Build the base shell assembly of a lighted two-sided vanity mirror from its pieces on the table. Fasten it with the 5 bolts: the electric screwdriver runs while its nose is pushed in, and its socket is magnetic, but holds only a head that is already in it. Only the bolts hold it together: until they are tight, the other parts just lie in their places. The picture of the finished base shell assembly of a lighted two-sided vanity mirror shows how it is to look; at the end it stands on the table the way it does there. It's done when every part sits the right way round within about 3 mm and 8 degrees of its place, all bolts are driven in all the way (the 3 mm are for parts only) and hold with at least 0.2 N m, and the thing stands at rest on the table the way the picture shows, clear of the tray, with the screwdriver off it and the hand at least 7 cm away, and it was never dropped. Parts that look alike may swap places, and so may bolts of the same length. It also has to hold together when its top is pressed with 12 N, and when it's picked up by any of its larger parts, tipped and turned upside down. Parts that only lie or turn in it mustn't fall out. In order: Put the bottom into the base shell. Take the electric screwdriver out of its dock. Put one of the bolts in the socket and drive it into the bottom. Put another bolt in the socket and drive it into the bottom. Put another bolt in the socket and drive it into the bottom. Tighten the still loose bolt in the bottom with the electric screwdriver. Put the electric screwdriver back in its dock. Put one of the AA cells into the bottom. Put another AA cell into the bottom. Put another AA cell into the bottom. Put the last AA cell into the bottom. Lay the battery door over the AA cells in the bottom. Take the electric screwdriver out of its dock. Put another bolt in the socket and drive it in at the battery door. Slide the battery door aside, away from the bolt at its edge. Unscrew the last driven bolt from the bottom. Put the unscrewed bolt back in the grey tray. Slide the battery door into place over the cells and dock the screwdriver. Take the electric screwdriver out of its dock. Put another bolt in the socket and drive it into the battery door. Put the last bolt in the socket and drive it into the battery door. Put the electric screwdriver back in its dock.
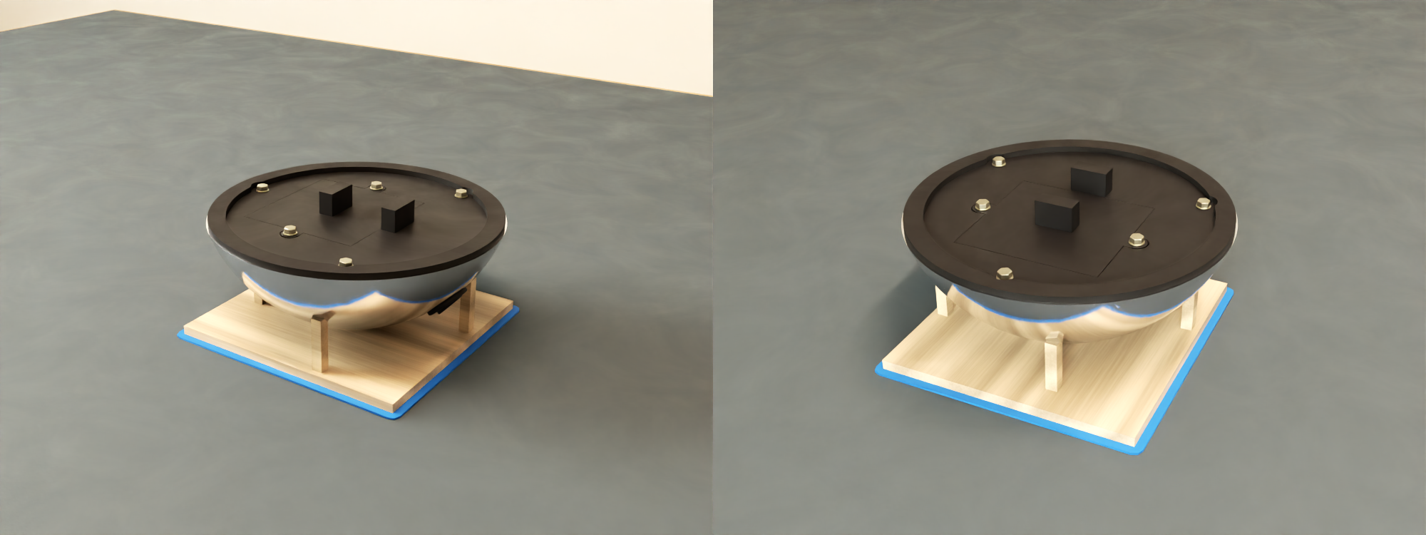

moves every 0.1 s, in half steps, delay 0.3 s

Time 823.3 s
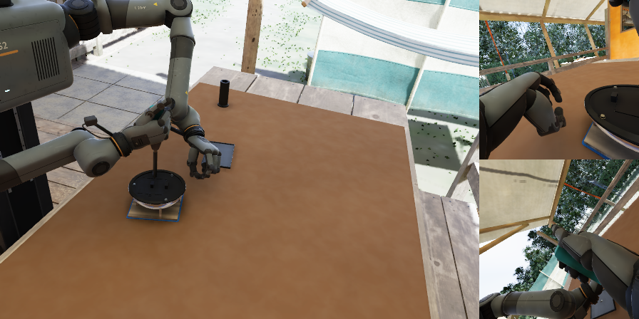C534 R461616475519470594596487476000t571593578i524539590m506528577r488527572e345643402 L484668467504576435425546548001t517466607i525441609m506456575r487460567e455580571

hold
hold
hold
hold
hold
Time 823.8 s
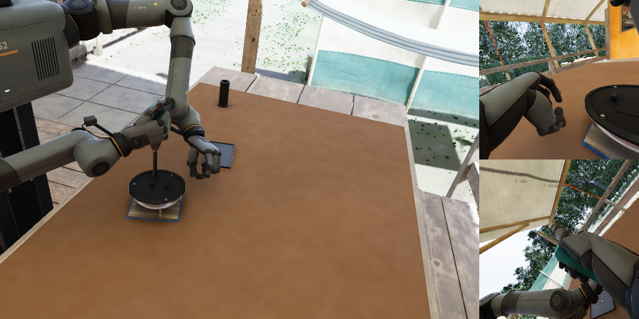C534 R461616475519471594596486476000t571593578i524539590m506528577r488527572e345643401 L484668467504576435425546548001t517466607i525441609m506456575r487460567e455580571

hold
hold
hold
R500512500
hold
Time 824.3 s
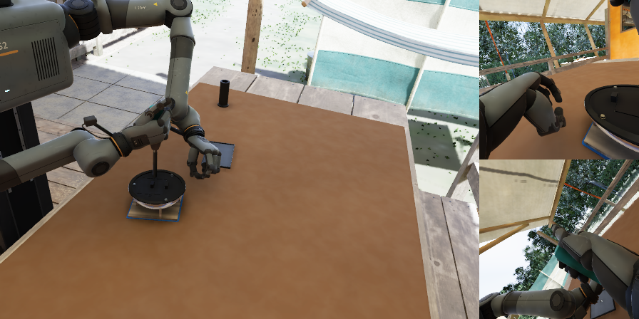C534 R461616475519471594596486476000t571593578i524539590m506528577r488527572e345643401 L484668467504576435425546548001t517466607i525441609m506456575r487460567e455580571

hold
R499510498
hold
R499512496
R499512496
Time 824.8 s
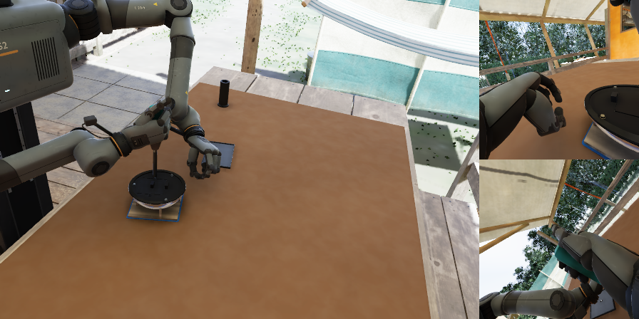C534 R461616475519471594596486476000t571593578i524539590m506528577r488527572e345643401 L484668467504576435425546548001t517466607i525441609m506456575r487460567e455580571

R499512496
R501512496
hold
R501512496
R502512495
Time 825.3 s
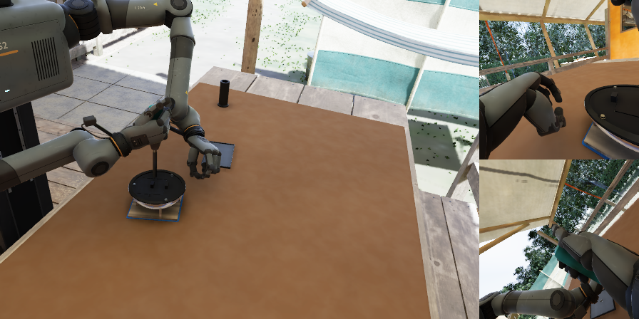C534 R461616475519471594596486476000t572593578i524539590m506528577r488527572e344643401 L484668467504576435425546548001t517466607i525441609m506456575r487460567e455580571

hold
R502510495
R502512495
R503512497
Rr500501493
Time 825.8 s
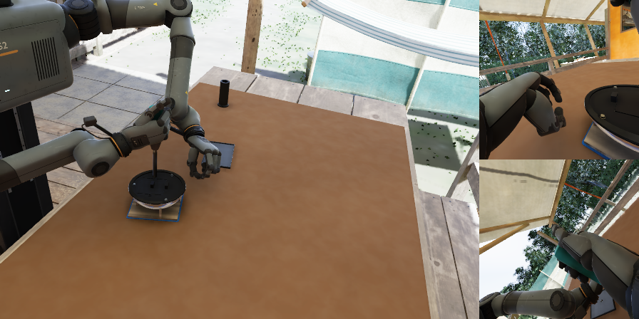C534 R461616475519470594596486476000t572593578i524539590m506528577r488527572e345643401 L484668467504576435425546548001t517466607i525441609m506456575r487460567e455580571

R502512499
hold
hold
R502512499
hold
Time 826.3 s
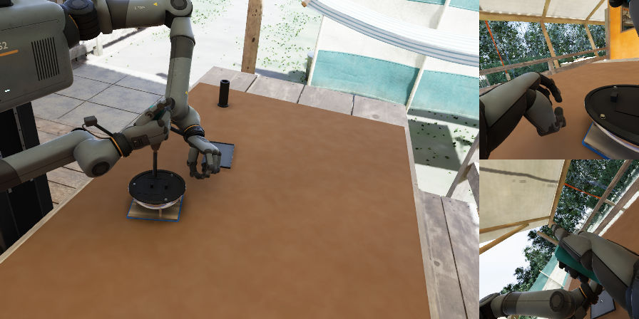C534 R461616475519470594596487476000t572593578i524539591m506528577r488527572e345643401 L484668467504576435425546548001t517466607i525441609m506456575r487460567e455580571

R499512498
hold
R499512496
hold
R499512496
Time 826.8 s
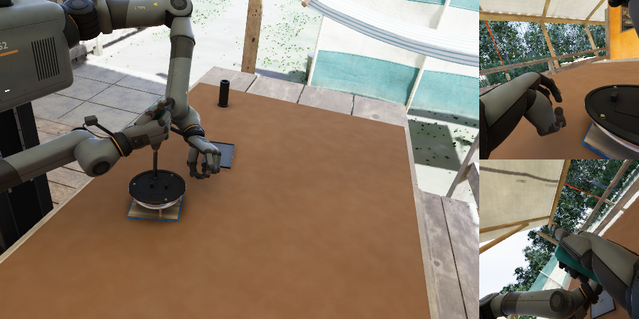C534 R461616475519471594596487476000t572593578i524539591m506528577r488527572e345644402 L484668467504576435425546548001t517466607i525441609m506456575r487460567e455580571

hold
hold
hold
hold
hold
